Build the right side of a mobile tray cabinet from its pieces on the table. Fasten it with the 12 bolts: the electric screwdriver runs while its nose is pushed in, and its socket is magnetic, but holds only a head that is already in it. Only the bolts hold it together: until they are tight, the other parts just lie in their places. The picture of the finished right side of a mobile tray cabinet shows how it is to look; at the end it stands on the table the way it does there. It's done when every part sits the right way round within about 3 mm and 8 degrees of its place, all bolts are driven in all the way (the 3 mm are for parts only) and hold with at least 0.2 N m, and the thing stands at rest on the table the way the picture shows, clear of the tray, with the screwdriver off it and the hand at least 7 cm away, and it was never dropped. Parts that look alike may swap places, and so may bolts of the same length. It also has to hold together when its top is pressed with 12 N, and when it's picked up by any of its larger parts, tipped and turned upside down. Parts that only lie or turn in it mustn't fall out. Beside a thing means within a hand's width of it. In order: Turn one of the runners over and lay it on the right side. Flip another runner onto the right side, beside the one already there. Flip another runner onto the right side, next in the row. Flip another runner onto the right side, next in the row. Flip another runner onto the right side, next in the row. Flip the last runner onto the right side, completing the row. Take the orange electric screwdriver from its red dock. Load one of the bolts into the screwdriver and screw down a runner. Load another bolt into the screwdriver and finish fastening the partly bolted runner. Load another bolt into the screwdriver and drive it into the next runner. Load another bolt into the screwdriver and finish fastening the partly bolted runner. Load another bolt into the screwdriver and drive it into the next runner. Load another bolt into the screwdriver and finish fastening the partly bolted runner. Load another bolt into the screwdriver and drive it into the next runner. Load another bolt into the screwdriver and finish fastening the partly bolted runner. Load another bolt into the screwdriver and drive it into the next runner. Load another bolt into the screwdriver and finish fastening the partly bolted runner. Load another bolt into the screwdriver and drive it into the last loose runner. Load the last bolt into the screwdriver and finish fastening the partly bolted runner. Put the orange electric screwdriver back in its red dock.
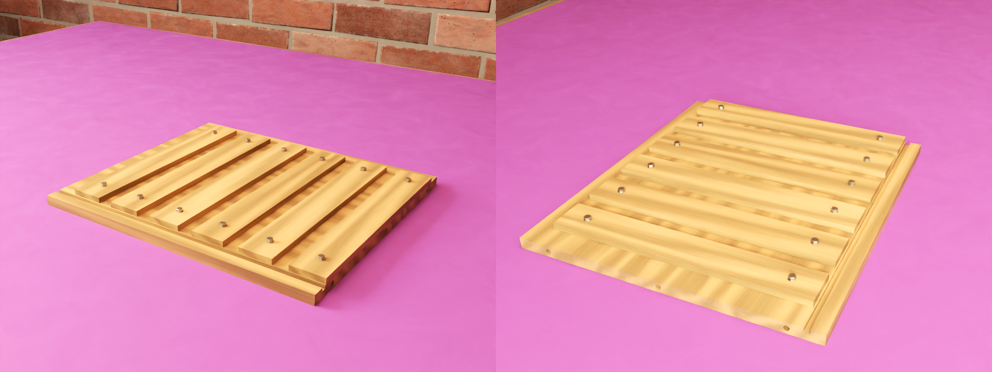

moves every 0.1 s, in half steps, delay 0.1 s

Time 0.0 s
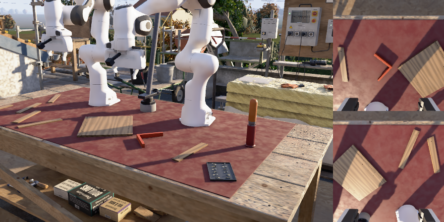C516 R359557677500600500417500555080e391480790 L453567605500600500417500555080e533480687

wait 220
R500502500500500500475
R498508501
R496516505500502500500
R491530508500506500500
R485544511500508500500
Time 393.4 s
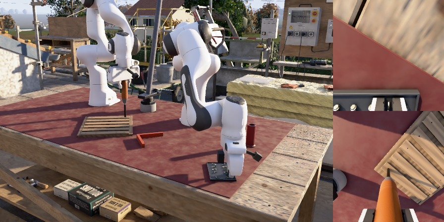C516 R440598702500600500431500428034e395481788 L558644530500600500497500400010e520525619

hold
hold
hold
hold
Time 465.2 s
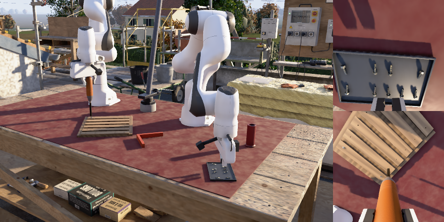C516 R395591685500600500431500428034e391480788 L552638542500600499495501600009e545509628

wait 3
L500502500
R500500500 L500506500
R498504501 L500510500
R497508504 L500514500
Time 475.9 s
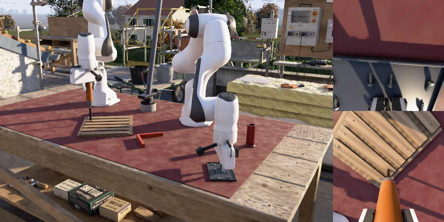C516 R395598685500600500431500427034e390480782 L553644542500600499495501600009e546513625

hold
hold
hold
hold
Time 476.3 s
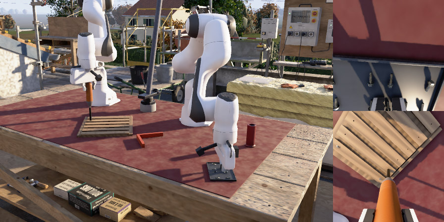C516 R395598685500600500431500427034e390480782 L553644542500600499495501600009e546513625

hold
hold
hold
hold
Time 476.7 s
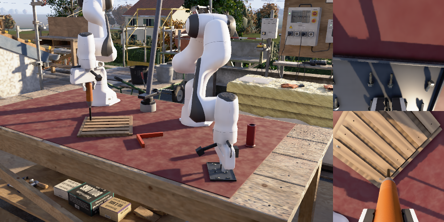C516 R395598685500600500431500427034e390480782 L553644542500600499495501600009e546513625

hold
hold
hold
R499504503499496498500
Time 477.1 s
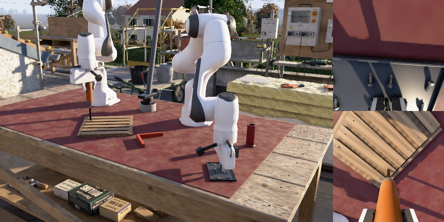C516 R395598685501600500431500427034e390480782 L553644542500600499495501600009e546513625

R501498502499490498500 L500502500500500500491
R501480502500488500500
R503458501500486500500
R500454500499490498500
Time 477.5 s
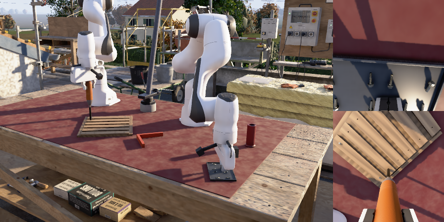C516 R395596686501600500436500423034e390480784 L553644542500600499495501600001e546513625

R500472500
hold
hold
R499498498
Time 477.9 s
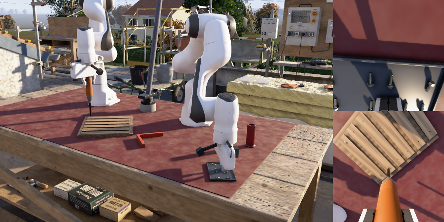C516 R395591686501600499439500421034e390480788 L553645542500600499495501600001e546513625

hold
hold
hold
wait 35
R505496497 L500498500
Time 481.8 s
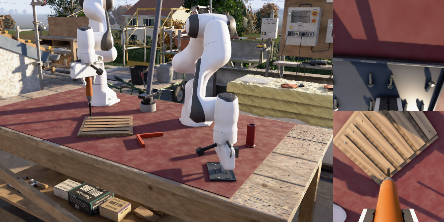C516 R395591685501600499439500421034e390480788 L553645542500600499495501600002e546513625

R509494492 L500494500
R516488484 L500488500
R525484475 L498480501
R537478463500502500500 L494476506501496502500
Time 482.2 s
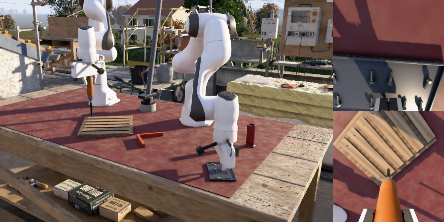C516 R397589683501600499439500421034e390480787 L553643542500600499495501600002e545512626

R546472451 L485474511505492504500
R556464441500502500500 L475474521508484507500
R566458433500504500500 L464470530512476509500
R570456429 L452474541518470511500
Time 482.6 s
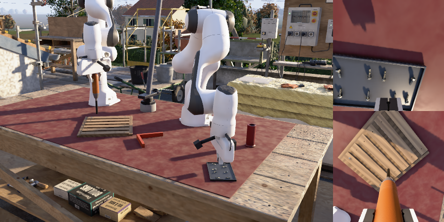C516 R408583672501600500437501422034e391481780 L549637546496600503486497599002e545508629

R572458428497502499500 L441478549521464513500
R569460431497504499500 L434482558526458513500
R567462435 L430484562528454514500
R566462433499504498500 L426486564530454513500
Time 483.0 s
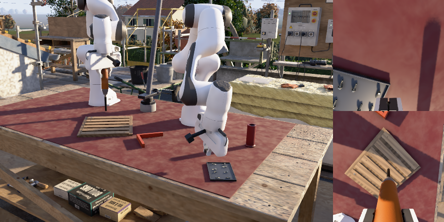C516 R423575657501600499435500424034e392483768 L536633556485598516460479589002e542502634

R569460431499504498500 L426486564532456512500
R569460431 L427484562533458509500
R567464435498502501500 L430486560534460508500
R555472444497504499500 L432486559536460507500
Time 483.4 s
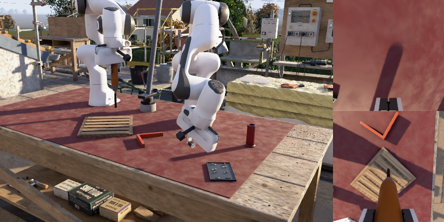C516 R437567643501600499433500426034e394488755 L520629570470591529436458564002e539499638

R547480453 L431486562538460506500
R535486464499502498500 L429484561539462504500
R526494476 L427484562542462502500
R514498485 L427484562544464501500
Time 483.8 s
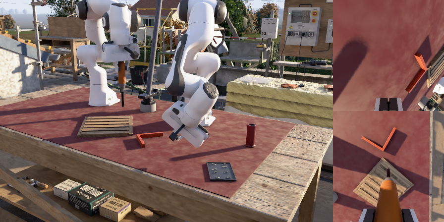C516 R446563634501600499432500427034e397495744 L506626583457580542423443529002e537497641

R505502493 L426482560546466500500
L429484561545468498500
L432484559544470496500
L432484559545472498500
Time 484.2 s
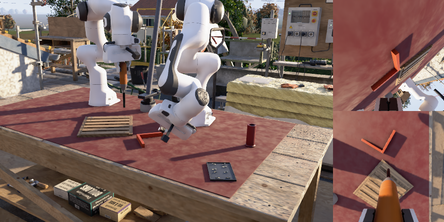C516 R448564632501600499432500427034e398496742 L491623595446565553420441490002e534496642

R500498500 L429484561548474496500
L427484562550476495500
L425482563551478492500
L425482563551480492500
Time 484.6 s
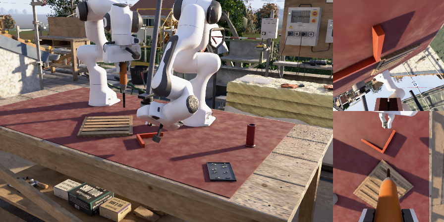C516 R448564632502600499432500427034e398496742 L475619608437547562423454456002e531496642

L430482562552482491500
L431484562551484492500
L434488558546486492500
L439492550538490495500
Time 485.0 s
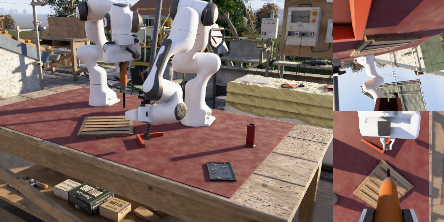C516 R448564632502600499432500427034e398496742 L460616621431528567428481433002e528498640

L449494545531494494500
L460496534521494497500
L470498528515496498500
L481500520
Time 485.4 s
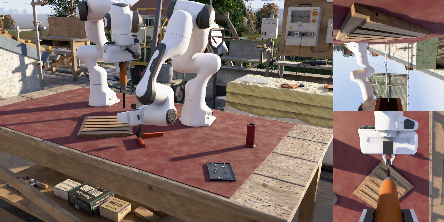C516 R448564632502600499432500427034e398496742 L450615630428516568431498428002e524500638

L488500511
L494502506500500500500
hold
hold
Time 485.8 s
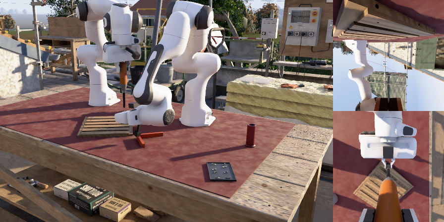C516 R448564632502600499432500427034e398496742 L448615633428515568431500428002e523500638

hold
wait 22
R500502500
R500506500
R501510502
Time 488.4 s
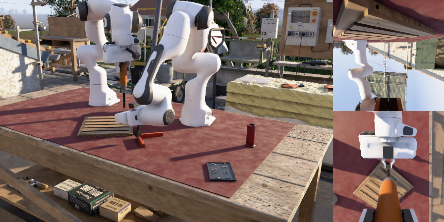C516 R448564632502600499432500427034e398496742 L448615633428515568431500428002e523501638

R499512503 L500498500
R498512501
R500510500
R500510500
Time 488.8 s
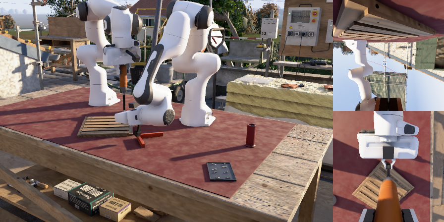C516 R447567632502600499432500427034e398496742 L448615632428515568431500427002e523500638

R500512500
R500514500
R500516500
R498516501
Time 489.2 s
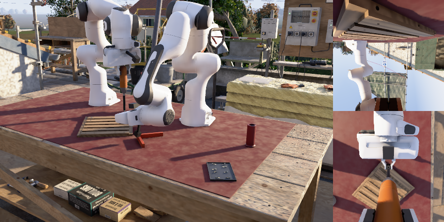C516 R448568632502600499432500427034e398496742 L448615632428515568431500427001e523501638

hold
R498508501
R500508500501496502500
R500502500501484502500
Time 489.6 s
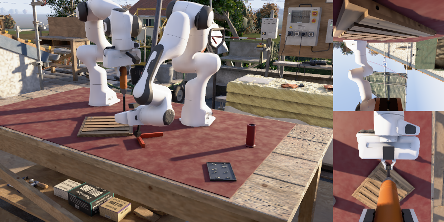C516 R448569632502600499432500427034e398497741 L448615633428515568431500428002e523501638

R498498501500474500500
R498500501500482500500
hold
hold
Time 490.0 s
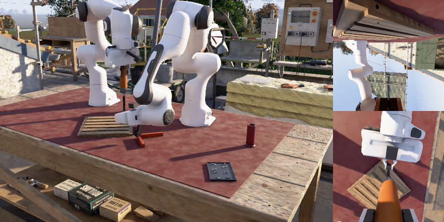C516 R448568632501600499442500418034e398497741 L448615633428515568431500428002e523500638

R498504501500500500500
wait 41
L499498498500500500514
L500500500500500500507
hold
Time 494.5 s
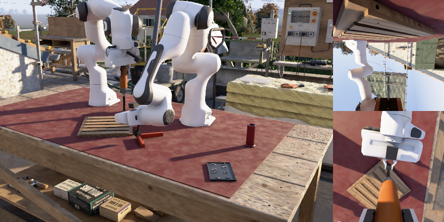C516 R448568632501600499442500418034e398497741 L448615632428515568431500428002e523500638

L500498500
R500502500
R500494500 L501498497
R500484500 L504498495
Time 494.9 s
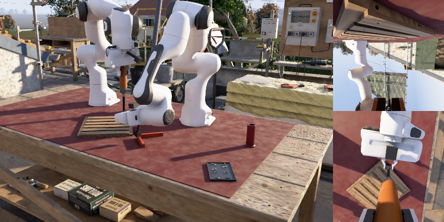C516 R448568632501600499442500419034e398497741 L448615632428515568431500428007e523500638

R500480500 L512498489
R498482501 L518498483
R498492508 L527498475494500501500
R497496515 L537498468486502503505
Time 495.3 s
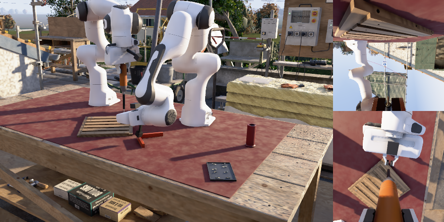C516 R447565633501600499442500419034e398496742 L450614630428515568431499428008e524500638

R498500529500502500500 L546500460478506506500
R497504543500504500500 L552504457472508507500
R496512558500504500500 L559508451464510509500
R495520569500504500500 L566510447453514510505
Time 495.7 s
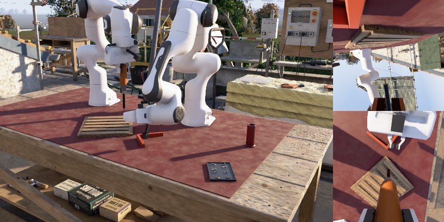C516 R447567640501600499440500420034e397493747 L461615621430524567429483432008e527499639

R495526581500506500500 L572514444445518512505
R493528586500506500500 L574516440442520512497
R491530590500506500500 L575518442442524512500
R490532593502506499500 L575518442441528510500
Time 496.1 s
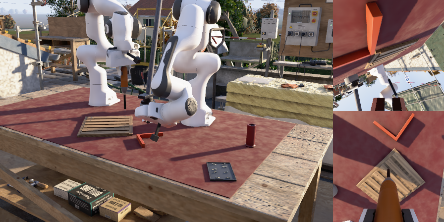C516 R445573657502600498437500422034e396486760 L476618609436544563424453455009e531496641

R493532593503506501500 L575518442443530509500
R493530589501506502500 L574516440445532508500
R494530579501506502500 L573516443448534506500
R494532570502506499500 L572514444452534504500e518498504
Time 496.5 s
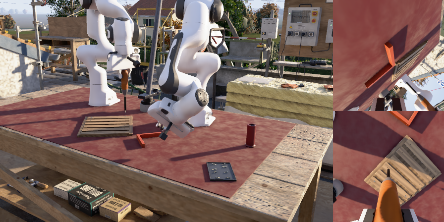C516 R444580677502600498433499425034e396482775 L492621596445564554423436497009e534495643

R495532556 L572514444454536503500
R496530541500502500500 L571516442453540501500
R497526527501502502500 L574518440453544499500
R499522514 L576516439455546498500
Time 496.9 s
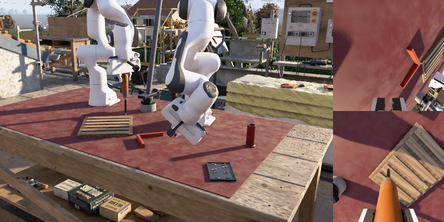C516 R443587687502600498431500427034e396481783 L508624584457580543430441540009e537495643

R500514504 L579516440457548497500
R501510502 L577518441459548496500
R500504500 L579516440461550492500
L576514439463552491500
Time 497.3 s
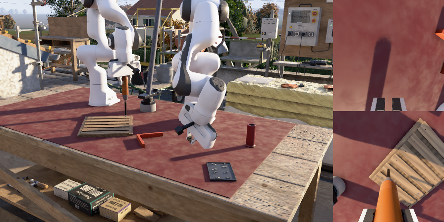C516 R443590689501600499431500427034e396481782 L524628571472592529451461578009e540496641

L576514439465552487500
L576516439467552486500
L569516443472550486500
L561522450476546486500
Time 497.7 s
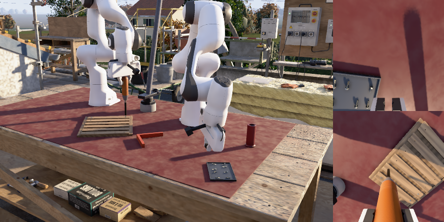C516 R443590689501600499431500427034e396481782 L539630560486598515480483596009e543499638

L552524457479538487500
L541524468485528490500
L526522476489520492500
L517522486493512495500
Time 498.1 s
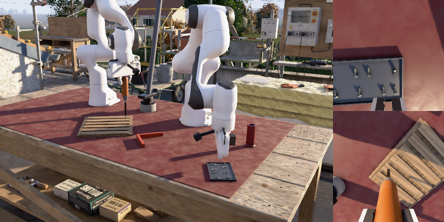C516 R443590689501600499431500427034e396481782 L551635550498600502510498600009e545503634

L509520492496506497500
L504514495
hold
hold
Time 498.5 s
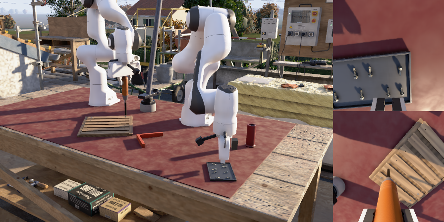C516 R443590689501600499431500427034e396481782 L553638549499600500514500599009e546506631

L500500500
hold
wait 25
R498500501 L500504500
R497504502 L500508500499498498500
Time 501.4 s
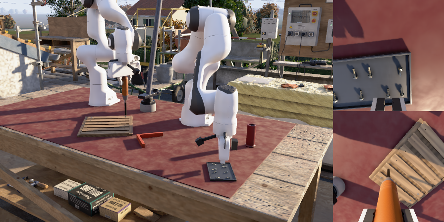C516 R443590689501600499431500427034e396481782 L553639549500600500514501599009e546506631

R496508505 L500514500499496498500
R496510505 L500518500
R496510505 L500520500500498500500
R497510504 L499518498500498500500
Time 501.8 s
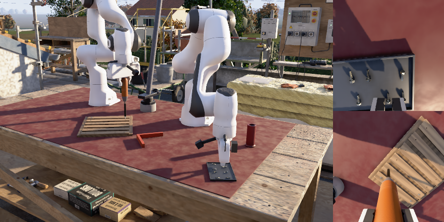C516 R442593689501600499431500427034e396481782 L553642549500600499512501599009e546508629

R500508500 L499512498
R500506500 L500508500
R500504500 L500506500
hold
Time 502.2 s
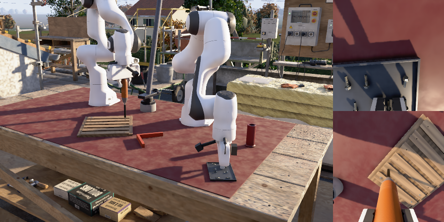C516 R441594690501600499431500427034e396481781 L553644548500600499511501599009e546510628

L498502501
hold
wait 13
R498502501
R498498501
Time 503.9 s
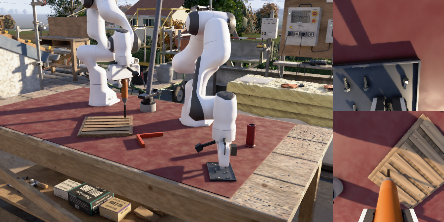C516 R442594690501600499431500427034e396481781 L552644548500600499511501599009e546510628

hold
R501498497
R501498497
R503498496
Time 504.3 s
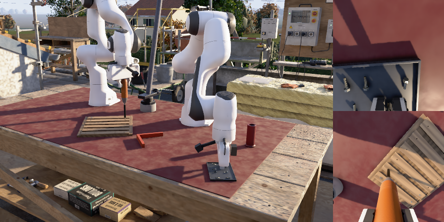C516 R441594690501600499431500427034e396481781 L552644548500600499511501599009e546510628

R504500500
R504500503
R502500503
R500498504
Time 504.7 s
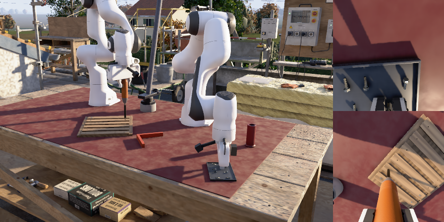C516 R442594690501600499431500427034e396481780 L552645548500600499511501599009e546510628

R497500504
R496502500
R495500498
R496498497
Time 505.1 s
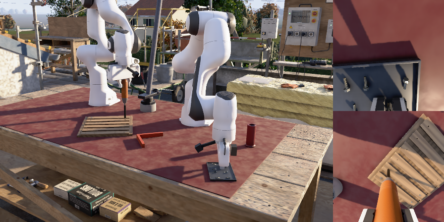C516 R442595690501600498431499427034e396481781 L552644548500600499511501599009e546510628

R501498497
R503500498
R503500501
hold
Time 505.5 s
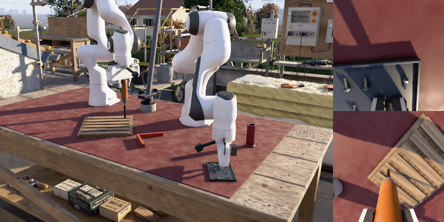C516 R441595690501600499431500427034e396481780 L552644548500600499511501599009e546510628

hold
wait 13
R500502500
R500506500
R500510500
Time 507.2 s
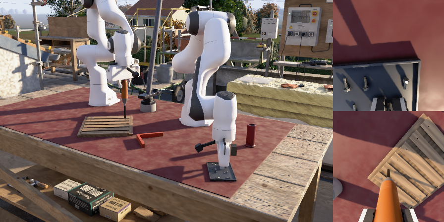C516 R442595690501600498431500427034e396481780 L552644548500600499511501599009e546510628

R500510500
R500510500
hold
R501508502
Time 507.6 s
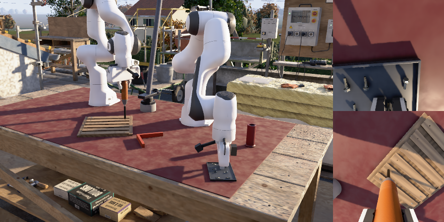C516 R442597690501600499431500427034e397481779 L552644548500600499511501599009e546510628

hold
hold
hold
R498508501
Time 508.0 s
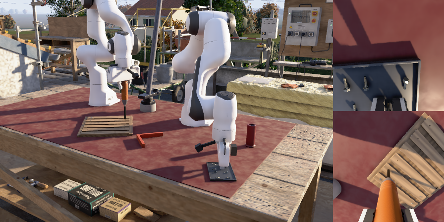C516 R442597690501600499431500427034e397481779 L552644548500600499511501599009e546510628

hold
R500508500
R501508502
hold
